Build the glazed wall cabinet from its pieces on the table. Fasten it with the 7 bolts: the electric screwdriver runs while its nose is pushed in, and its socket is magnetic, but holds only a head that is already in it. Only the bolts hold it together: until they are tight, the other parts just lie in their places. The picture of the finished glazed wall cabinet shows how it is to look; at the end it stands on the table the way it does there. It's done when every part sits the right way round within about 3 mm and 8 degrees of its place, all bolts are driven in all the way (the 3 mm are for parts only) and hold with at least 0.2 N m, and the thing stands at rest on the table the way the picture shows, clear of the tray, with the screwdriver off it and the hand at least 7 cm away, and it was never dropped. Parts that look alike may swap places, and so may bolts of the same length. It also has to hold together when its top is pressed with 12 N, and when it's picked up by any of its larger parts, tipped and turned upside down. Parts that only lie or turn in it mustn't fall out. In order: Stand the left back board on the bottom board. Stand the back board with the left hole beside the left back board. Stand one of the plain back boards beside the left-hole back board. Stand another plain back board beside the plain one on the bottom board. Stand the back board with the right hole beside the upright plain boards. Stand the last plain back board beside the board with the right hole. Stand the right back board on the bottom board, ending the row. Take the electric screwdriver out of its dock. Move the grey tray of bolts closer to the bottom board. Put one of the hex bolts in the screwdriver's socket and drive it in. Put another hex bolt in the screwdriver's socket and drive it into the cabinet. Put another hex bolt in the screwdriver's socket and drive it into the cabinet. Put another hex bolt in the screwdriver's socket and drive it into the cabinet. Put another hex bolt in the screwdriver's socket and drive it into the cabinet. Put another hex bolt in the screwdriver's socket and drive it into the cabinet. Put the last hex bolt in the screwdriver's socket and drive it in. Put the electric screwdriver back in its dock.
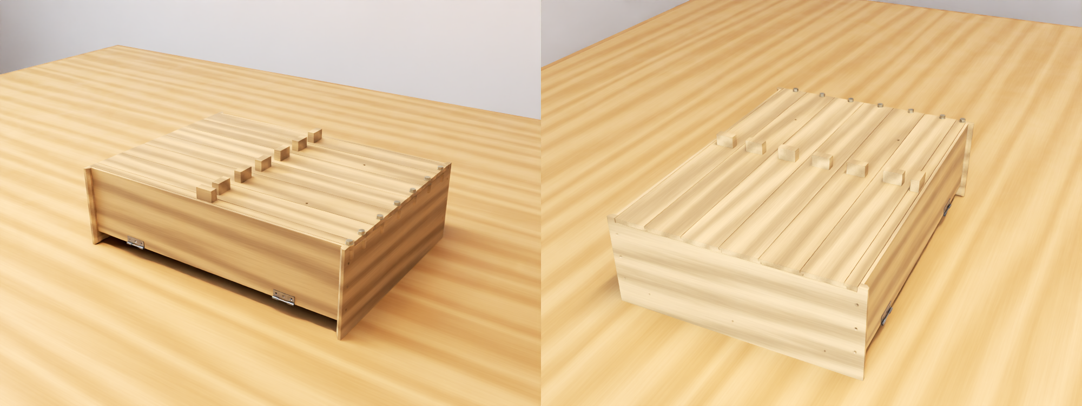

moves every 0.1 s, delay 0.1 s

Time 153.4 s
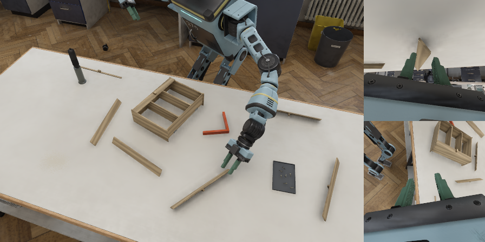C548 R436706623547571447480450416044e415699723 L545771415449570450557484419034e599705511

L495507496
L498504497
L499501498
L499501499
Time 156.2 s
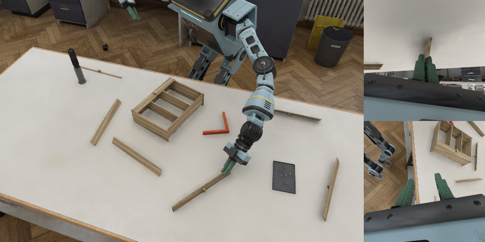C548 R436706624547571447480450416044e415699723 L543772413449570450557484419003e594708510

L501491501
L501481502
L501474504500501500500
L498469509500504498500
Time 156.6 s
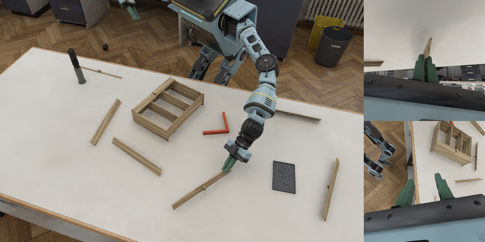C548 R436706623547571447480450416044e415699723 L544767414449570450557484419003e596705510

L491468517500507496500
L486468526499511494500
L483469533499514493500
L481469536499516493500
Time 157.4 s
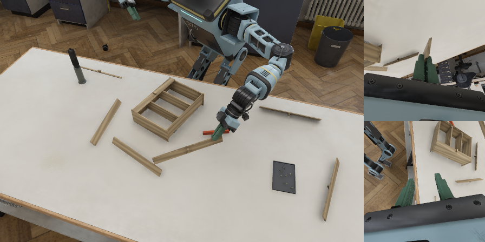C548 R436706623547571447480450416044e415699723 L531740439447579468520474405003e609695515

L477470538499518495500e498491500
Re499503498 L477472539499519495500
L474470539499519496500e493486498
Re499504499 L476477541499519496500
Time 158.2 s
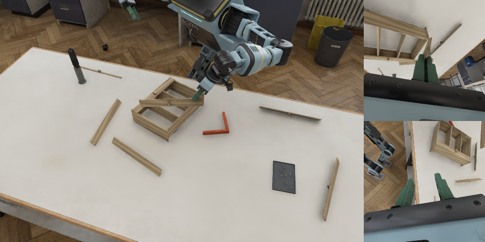C548 R436707624547571447480450416044e415699723 L510716474447585495463472412003e605687514

L476476543499520498500e483489495
L477483544500521498500
L476483544500521500500
L475483545500521501500
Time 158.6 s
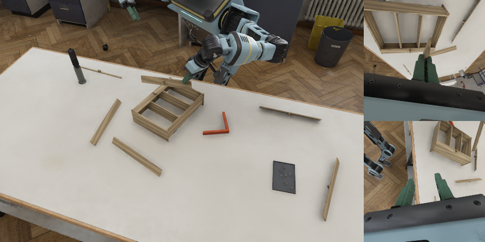C548 R436706623547571447480450416044e415699723 L500707493450586510436472429003e598682512

L474483546500521502500e477487497
L474483544500521503500
L475483542500521504500
L475485543500522505500e474491499
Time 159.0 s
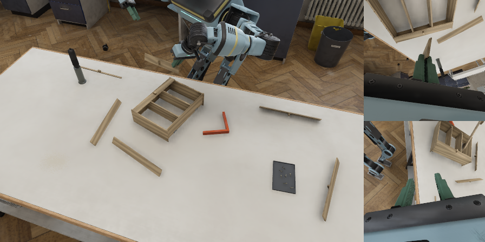C548 R436706624547571447480450416044e415699723 L489699512454585525418469453003e588677510

L475489544501522505500
L475492545501521506500
L475493547501521507500e471495500
L475496547501521507500
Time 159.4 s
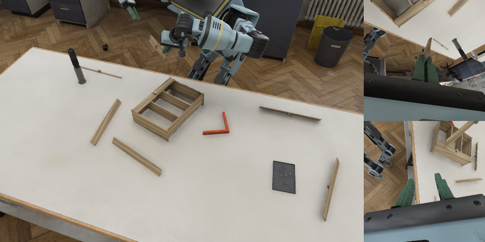C548 R436706624547571447480450416044e414700722 L478695532458581540409462481003e576675510

L474497546501521507500
R502498498501500498500 L474500545502521508500e465502502
R507493494503500496500 L474501545503521509500
R514486486507500492500 L475501544503520509500
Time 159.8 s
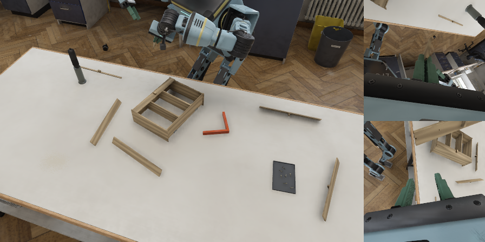C548 R437705623548570448479452415044e414699722 L466694553465576555413452510003e561674511

R522479477511500487500 L475502542503518510500e465507507
R523477476512500486500 L478500536503516510500
R520481480511500489500 L484499530502513508500
R515485486508500492500 L489499523502509506500
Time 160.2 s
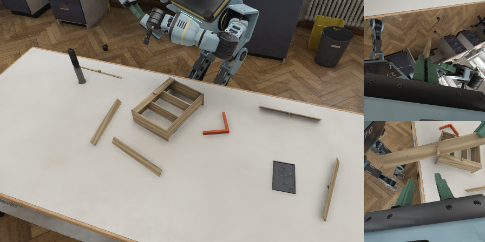C548 R445697614561568459472470409044e408698706 L456694570471569566426440530003e545677514

R510489491505500494500 L492500517501506504500
R506493494503500496500 L494500511501504503500
R504495496502500497500 L496500507501503502500e495499503
R502497497e499498496 L497500504
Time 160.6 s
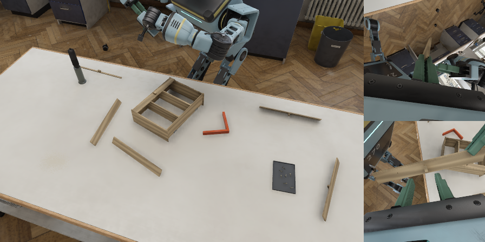C548 R449692610566566464470479407044e406696696 L453694577473566570433435535003e539679516

R501499499
R500499500500500500500
hold
R500500500
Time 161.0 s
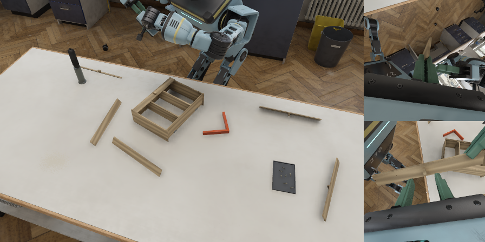C548 R450692610567566465470481407044e406695695 L452694577473566570433435536003e538679516

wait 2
B500500501
B500498506
B500495515
B500491525
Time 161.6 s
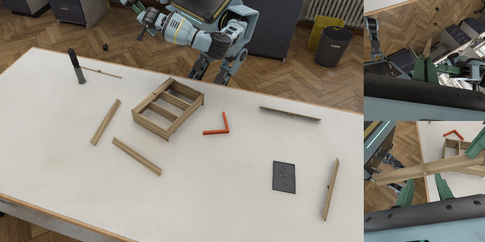C548 R450692609567566465471481406044e405695694 L453694577473566570433435535003e539679516

B500488534
B501485542
B501482550
B501480557
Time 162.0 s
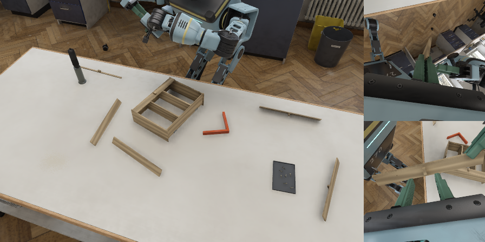C548 R451692604570566472480480404044e398695684 L457694572466566567430435528003e548679520

B501478563
B501476568
B501474573
B502473577
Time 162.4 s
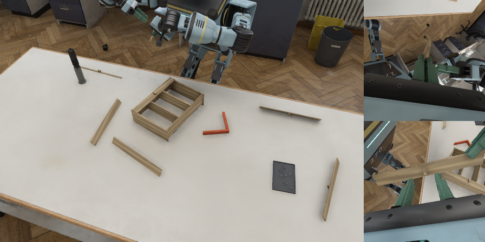C548 R454692594574566486499481402044e387695662 L466694563454566559426435515003e566679530

L500500500 B502472579
B502471581
B502472580
B502472579
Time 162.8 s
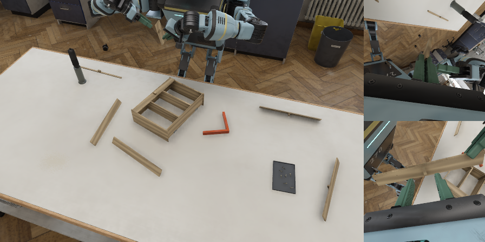C548 R461692582575566504522481404044e379695633 L480694555441566547424435496003e585679547

B501473577
B501474574
B501476570
B502478564
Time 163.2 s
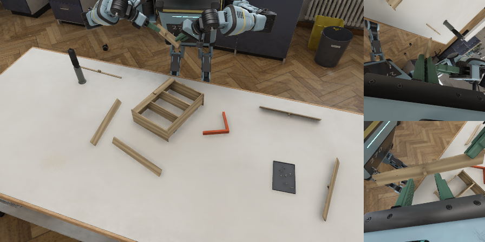C548 R470692572572566522544481412044e379695602 L495694551432566531427435479003e599679567

B501479558
B501482551
B500485544
B500488535
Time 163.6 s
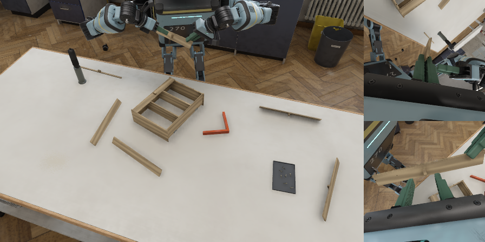C548 R478692566567566534559481422044e384695580 L507694550427566519432435466003e606679585

B500491526
B500494517
B500497508
hold
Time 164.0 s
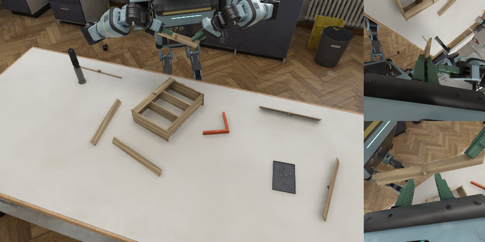C548 R483692564564566540565481427044e387695570 L512694550426566512435435460003e608679593

hold
hold
hold
hold
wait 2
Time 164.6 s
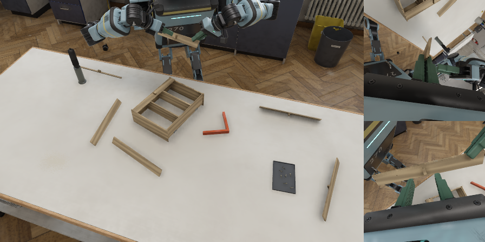C548 R483692564564566540566481427044e387695569 L513694550426566512435435460003e608679594

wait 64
R503503501500500500488
R509509504
R513513507500500499479
R514513508
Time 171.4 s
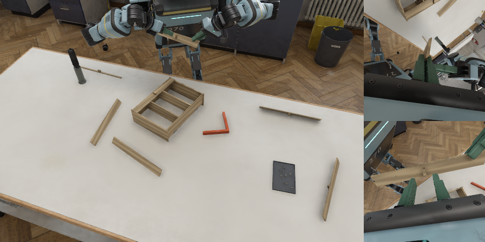C548 R485694565564566540566481427031e388696569 L513694550426566512435435460003e608679594

R512512507
R510511506
R508509505
R506506504500501500500
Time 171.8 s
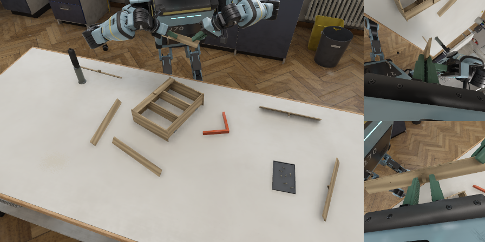C548 R490699568565565540565480427022e389698567 L513694550426566512435435460003e608679594

R504504503500501500503
R502502502
R501501501500500500496
hold
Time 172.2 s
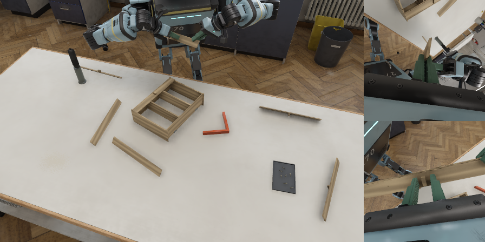C548 R492701570565565540565480427025e390699567 L513694550426566512435435460003e608679594

R500500500500500500479
R500500500
hold
hold
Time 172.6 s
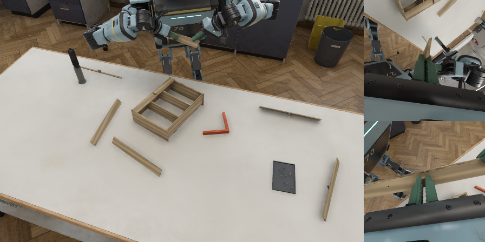C548 R492701570565565540565480427007e390699567 L513694550426566512435435460003e608679594

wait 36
L500500500500500500520
hold
hold
hold
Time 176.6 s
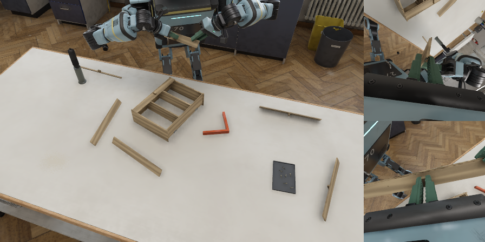C548 R492701570565565540565480427006e390699567 L513694550426566512435435460021e608679594

L502499500
L507494499
L513488498
L521483497500499499500
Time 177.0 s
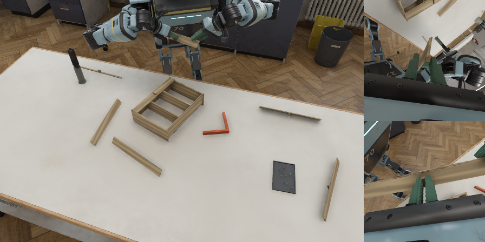C548 R492701570565565540565480427006e390699567 L514693550426566512435435460023e609679594

R500502498500501501500 L529484497501498497505
R497506492502504505500 L538492498502494494500e514490515
R494511484504508511500e501492499 L544502500503491490507
R491517476506513517500 L547508501503488487500
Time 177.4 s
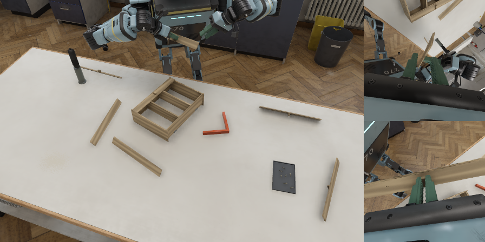C548 R492703568564567539563483425006e390699567 L526687549429569510434439456028e613676598

R489520471506517520500 L548512501503487486505e520491522
R488522469505519521500e506489497 L550514502503486487500
R487523469504520521500 L550516503503485487505
R488524469504521520500 L550517503502485487500e517498523
